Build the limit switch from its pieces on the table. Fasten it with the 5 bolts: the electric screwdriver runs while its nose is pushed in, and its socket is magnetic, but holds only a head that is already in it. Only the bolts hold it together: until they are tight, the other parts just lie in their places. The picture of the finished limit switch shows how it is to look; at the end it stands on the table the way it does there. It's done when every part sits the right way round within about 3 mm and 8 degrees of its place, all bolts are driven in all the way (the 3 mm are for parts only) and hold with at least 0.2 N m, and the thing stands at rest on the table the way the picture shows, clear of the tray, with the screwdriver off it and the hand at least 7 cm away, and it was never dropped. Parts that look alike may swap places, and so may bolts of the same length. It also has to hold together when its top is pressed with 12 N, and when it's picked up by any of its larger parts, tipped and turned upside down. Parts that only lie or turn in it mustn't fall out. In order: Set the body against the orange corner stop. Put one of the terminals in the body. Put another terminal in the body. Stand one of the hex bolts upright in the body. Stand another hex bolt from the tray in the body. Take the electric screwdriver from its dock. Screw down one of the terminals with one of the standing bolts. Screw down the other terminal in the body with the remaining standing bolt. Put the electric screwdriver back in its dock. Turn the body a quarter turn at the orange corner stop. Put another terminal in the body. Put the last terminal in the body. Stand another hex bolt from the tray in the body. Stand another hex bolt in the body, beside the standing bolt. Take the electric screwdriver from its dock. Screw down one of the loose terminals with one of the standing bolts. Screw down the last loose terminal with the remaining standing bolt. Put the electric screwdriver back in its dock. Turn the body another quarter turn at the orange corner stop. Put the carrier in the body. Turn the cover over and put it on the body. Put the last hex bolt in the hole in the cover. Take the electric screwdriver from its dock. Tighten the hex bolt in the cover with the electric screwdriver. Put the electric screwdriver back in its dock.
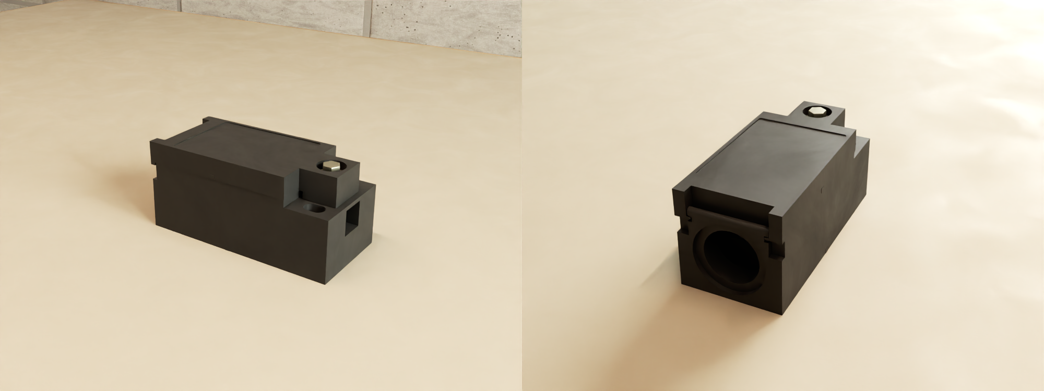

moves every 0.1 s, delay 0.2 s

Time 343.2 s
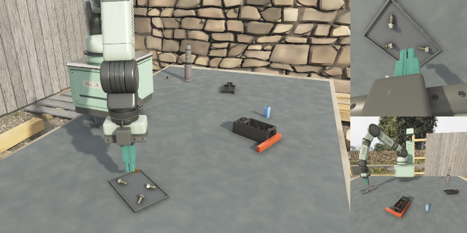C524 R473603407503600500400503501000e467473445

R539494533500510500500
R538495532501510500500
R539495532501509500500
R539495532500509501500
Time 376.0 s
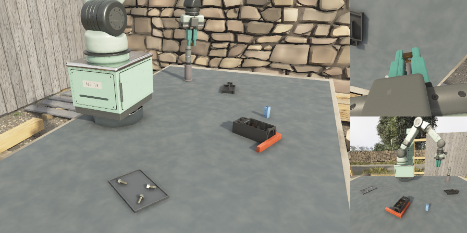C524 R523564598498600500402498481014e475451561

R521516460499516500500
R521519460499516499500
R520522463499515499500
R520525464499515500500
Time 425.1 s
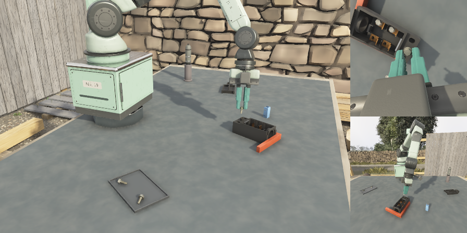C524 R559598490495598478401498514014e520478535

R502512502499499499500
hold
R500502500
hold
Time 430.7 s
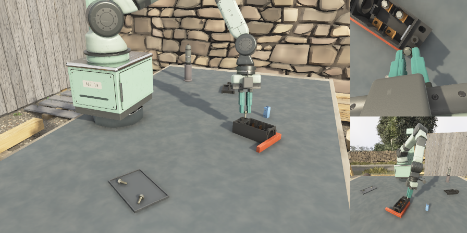C524 R564605496500596473400501504014e522484540

R500505500
R500505500
R500505500
hold
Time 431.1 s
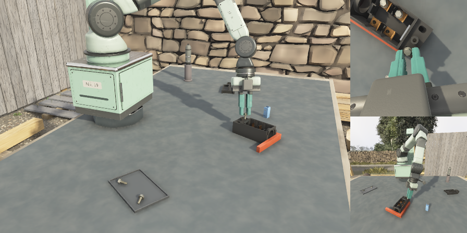C524 R564607496500596473400501504014e522485539

hold
hold
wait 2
R500500500500499500515
R500500500500499500510
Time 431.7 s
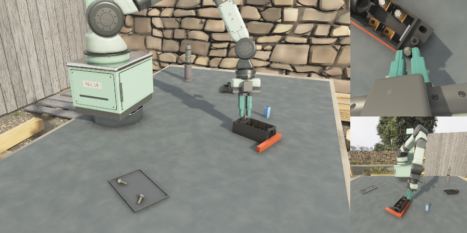C524 R564608496500596473400501504014e523486539

R500500500500500500500
hold
hold
hold
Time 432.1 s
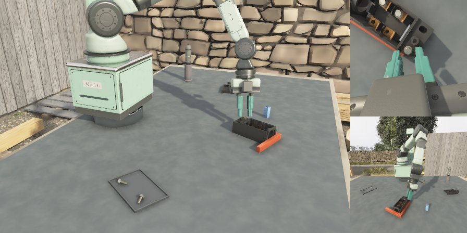C524 R564608496500596473400501503024e523486539

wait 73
R500497500
R500491501
R497486500500499501500
R491483496501497503500
R482484488503494506500
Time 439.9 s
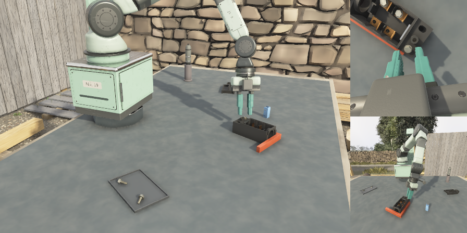C524 R564606496500596473400501503024e522485539

R472487478505491508500
R465491472507489508503
R463494470508487506500
R461495468508486503496
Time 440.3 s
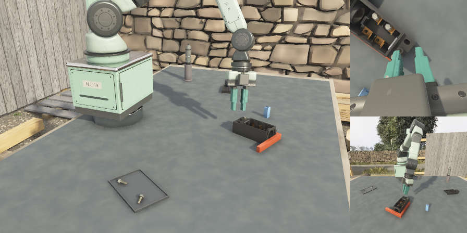C524 R554599489494597478401493492024e519477532

R462496469508485500500
R463497469507485497500
R462498468507485495500
R462499470507486494500
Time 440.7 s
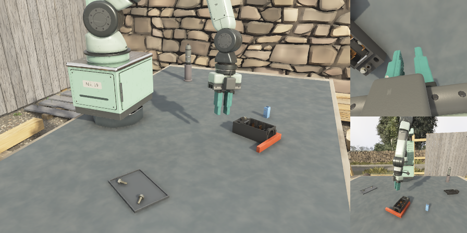C524 R538597476496599488405492470022e514467511

R464499470506486493500
R466500471505487492500
R466501470504487490500
R467501471503487490500
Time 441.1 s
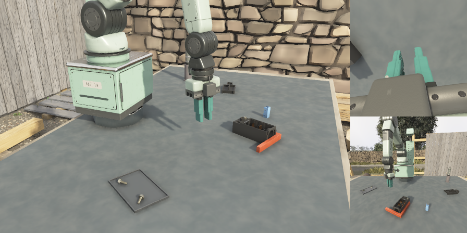C524 R524597465505600496412503453022e499461483

R467502472501488489500
R466503472500488488500
R465503471499488487500
R464503471498488486500
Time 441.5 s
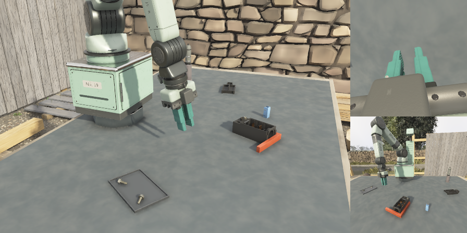C524 R507598452523597503426519435022e474462458

R463504471496488485500
R463504471494489485500
R462505471492489485500
R463505472490490485500
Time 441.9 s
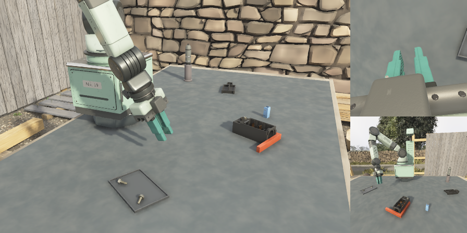C524 R492599439542591505446529421022e437471442

R462505471488491485500e406551520
R463506470486492485500
R465508471483493486500
R466511471481494487500
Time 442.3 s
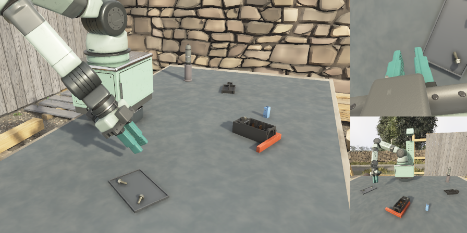C524 R476601427561579499465526410022e396490446

R473513475482496489500
R480515480484498491500
R492514488489499495500
R502513495
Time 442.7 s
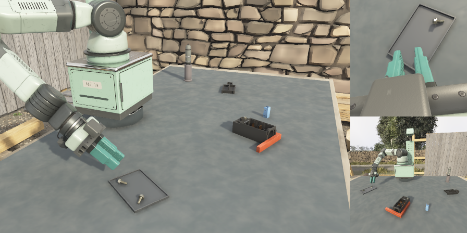C524 R463606415575565485476506403022e368519464

R505509499
R503504500500501500500
hold
hold
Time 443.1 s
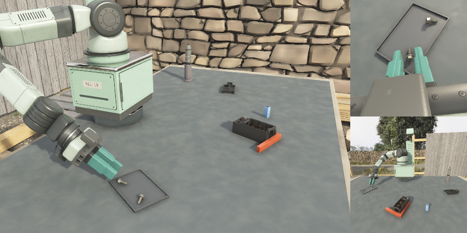C524 R463611413576562481476500403022e365531468

hold
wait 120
R502502499500501500500
R504505499500503501500
R507508498500504501500
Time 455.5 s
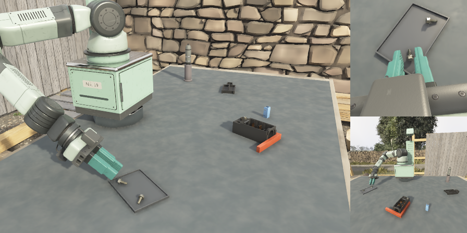C524 R463611413576562481476500403022e365530467

R507509498500503501500
R506508498
R505507499
R503504499
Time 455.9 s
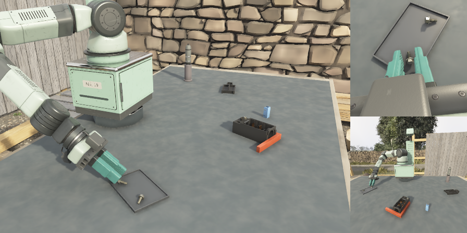C524 R466614413575562477472500404022e368529463

hold
R500500500
R500500500500500500487
hold
